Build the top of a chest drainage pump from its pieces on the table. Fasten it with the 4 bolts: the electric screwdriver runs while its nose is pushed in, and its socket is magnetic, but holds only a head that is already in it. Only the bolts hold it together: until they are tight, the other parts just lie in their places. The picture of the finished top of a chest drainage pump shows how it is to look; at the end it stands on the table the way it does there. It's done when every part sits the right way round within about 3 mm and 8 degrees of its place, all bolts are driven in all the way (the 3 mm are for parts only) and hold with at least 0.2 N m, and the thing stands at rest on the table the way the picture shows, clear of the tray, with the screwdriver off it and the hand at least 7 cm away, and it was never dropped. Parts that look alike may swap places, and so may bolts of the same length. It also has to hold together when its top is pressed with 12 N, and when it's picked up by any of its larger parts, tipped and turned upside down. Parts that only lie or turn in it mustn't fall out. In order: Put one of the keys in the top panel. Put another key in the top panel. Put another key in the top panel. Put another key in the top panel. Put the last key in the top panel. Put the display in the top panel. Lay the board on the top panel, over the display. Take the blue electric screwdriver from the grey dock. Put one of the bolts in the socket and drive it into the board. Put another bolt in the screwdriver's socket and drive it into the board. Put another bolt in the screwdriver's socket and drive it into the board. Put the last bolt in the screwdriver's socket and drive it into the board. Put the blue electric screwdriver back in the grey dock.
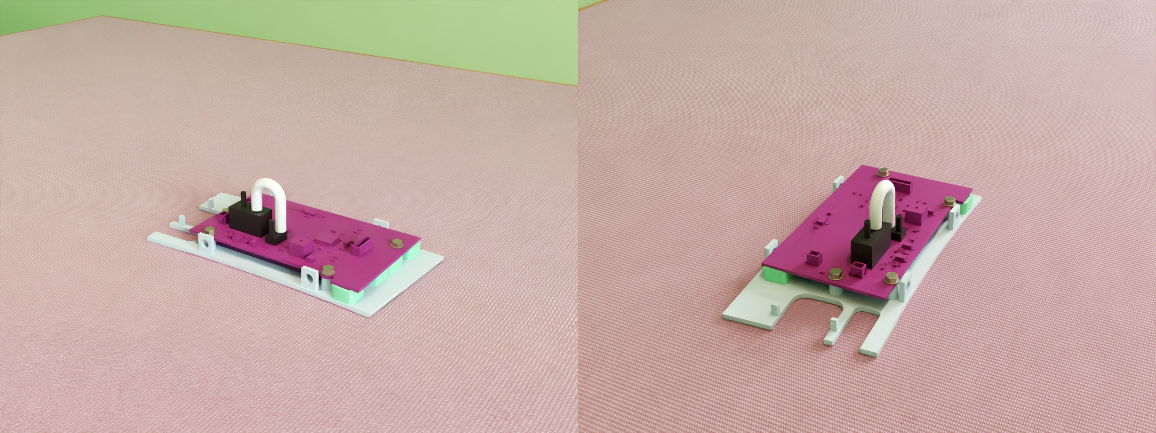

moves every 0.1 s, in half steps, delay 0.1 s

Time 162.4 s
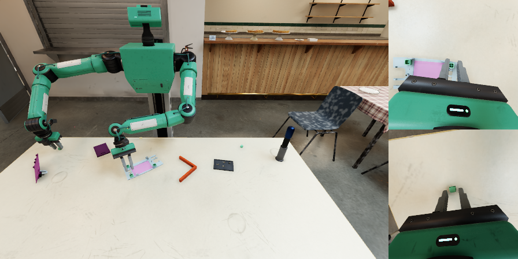C534 R291684464498597526600500509028e271586530 L420673410527586456414500449019e492620469

R502510502
R502504500
hold
hold
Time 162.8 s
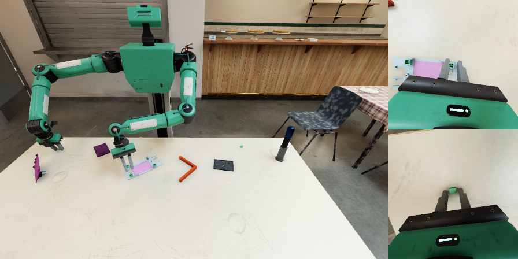C534 R291687464497597526599500510028e272586528 L420673410527586456414500449019e492620469

R502496502500500500472
hold
hold
hold
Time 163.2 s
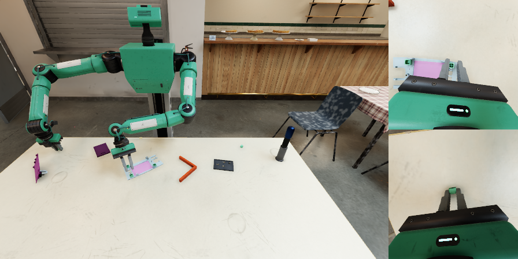C534 R291686464497596526599500510016e272586528 L420673410527586456414500449019e492620469

R500498502
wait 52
R502496502 L500496502
R502486502 L502488502
R502474502 L502474502
R506456501 L504452502
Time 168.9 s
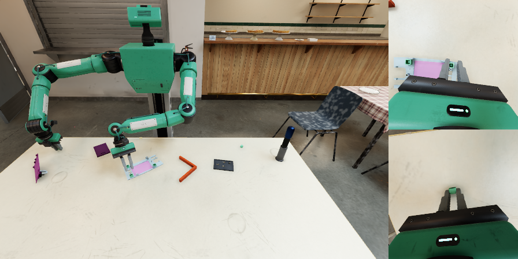C534 R291685464497597526599500510016e272586528 L420672410527586456414501449019e492620469

R514442500500502500500 L502432502
R530434497500506496500 L504412500
R549438492499510492500 L504402500
R571446488499514490500 L504396498
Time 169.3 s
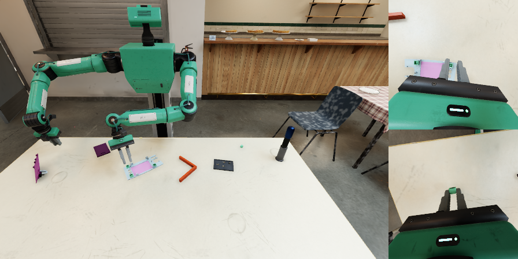C534 R295674463500597526600498507016e270583531 L420657410526586456414500449019e493615466

R587456488501518488500 L502398502
R598460491500520484500 L500398504
R602460493500522484500 L498400504e496434478
R602460491500522484500e507498475 L500402500498500502500e503406475
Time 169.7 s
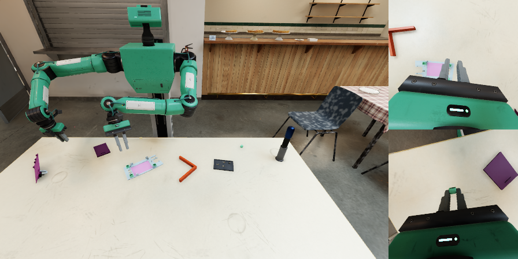C534 R313665461512596525599489494016e271582530 L420636410526586456414500449019e494605463

R601462487502522484500 L502406496496500502506e509388477
R601464485502522484500 L501414492491500507500e516392484
R601466487504522483500 L501426490485502510500e519422492
R603464488504522481500e514502464 L502436486479504514500
